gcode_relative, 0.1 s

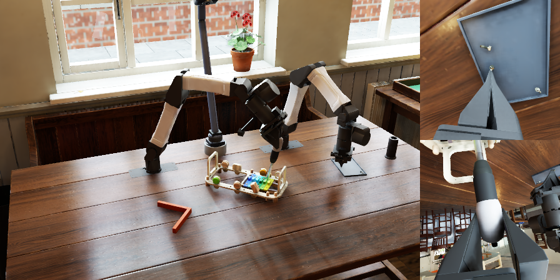R 369 104 192, 42 56 -72, -80 60 0, 34. L 327 438 20, 0 0 -100, 65 76 0, 0. Camera 1708 -642 952, -84 30 -44, 34 94 -1

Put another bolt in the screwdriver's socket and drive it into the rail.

T1 G91 G1 X0.0 Y0.0 Z0.0 A0.0 B0.0 C0.0 S24.0
T2 G91 G1 X-1.0 Y2.8 Z0.2
